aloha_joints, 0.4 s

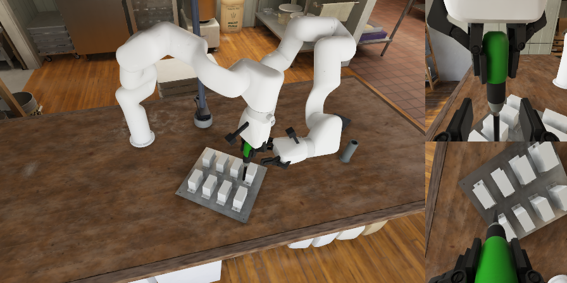R joints 42 24 5 78 -7 81 118, 479 71 1031, 2 -10 -100, -94 -34 1, 34. L joints -30 18 24 131 80 88 -147, 479 130 985, -1 -100 0, -100 1 0, 55. Camera 989 -171 1624, -68 16 -71, 22 98 0
[-0.517, 0.309, 0.414, 2.289, 1.399, 1.538, -2.565, 0.62, 0.726, 0.415, 0.096, 1.364, -0.123, 1.421, 2.056, 0.38]

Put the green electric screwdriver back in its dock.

[-0.454, 0.307, 0.462, 2.304, 1.486, 1.466, -2.579, 0.62, 0.726, 0.415, 0.096, 1.362, -0.123, 1.423, 2.056, 0.00]
